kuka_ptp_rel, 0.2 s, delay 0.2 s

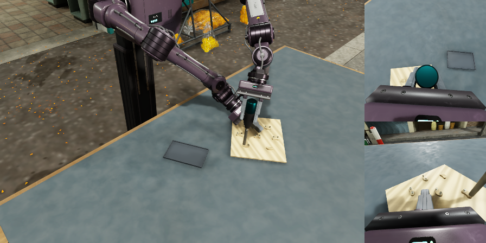R joints 82 -1 -132 71 -16 -52 -37, 643 62 22, 87 14 -47, 15 -99 0, 0. L joints 96 12 -111 64 -39 17 -91, 658 -56 152, 26 -51 -82, -89 -45 0, 35. Torso joints 688. Base. Camera 1070 -746 772, -57 52 -64, 68 73 -1

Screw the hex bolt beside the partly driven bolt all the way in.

L: PTP_REL {A1 -0.02, A2 0.07, A3 -0.01, A4 0.08, A5 0.03, A6 -0.04, A7 -0.01}
L: GRIP(0.0)
